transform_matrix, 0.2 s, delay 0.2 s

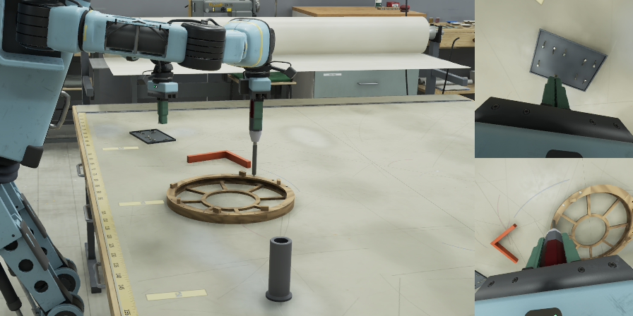R 564 -88 164, 0 -1 -100, -9 -100 1, 32. L 409 431 57, -1 -9 -100, -37 93 -8, 2. Base. Camera 29 -1913 620, 25 93 -28, 97 -25 2
right matrix: 0.996 -0.089 -0.003 0.564 -0.089 -0.996 -0.007 -0.088 -0.002 0.007 -1.000 0.164; gripper: 0.032
left matrix: -0.930 -0.369 -0.009 0.409 -0.366 0.926 -0.092 0.431 0.042 -0.082 -0.996 0.057; gripper: 0.002
base: 0.000 0.000 0.000

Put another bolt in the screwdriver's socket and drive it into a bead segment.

right matrix: 0.996 -0.089 -0.002 0.564 -0.089 -0.996 -0.004 -0.088 -0.001 0.004 -1.000 0.159; gripper: 0.000
left matrix: -0.847 -0.532 -0.015 0.423 -0.503 0.810 -0.301 0.375 0.172 -0.247 -0.954 0.081; gripper: 0.000
